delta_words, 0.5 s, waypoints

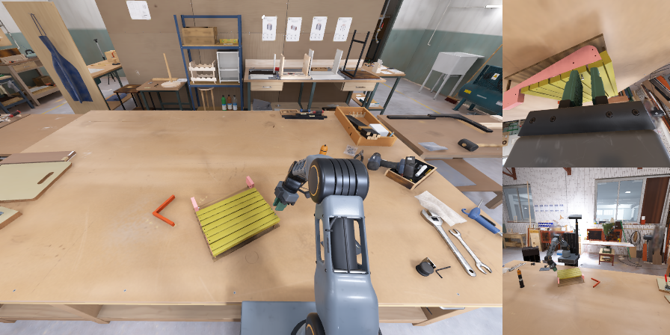R 122 652 507, -36 92 -18, 30 -7 -95, 17. Base. Camera 1507, 0 65 76, 100 0 0

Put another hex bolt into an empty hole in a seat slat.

R right 30 up 5 near 15 tipnear 13 cw 31 tipleft 5 open 1 B500500500
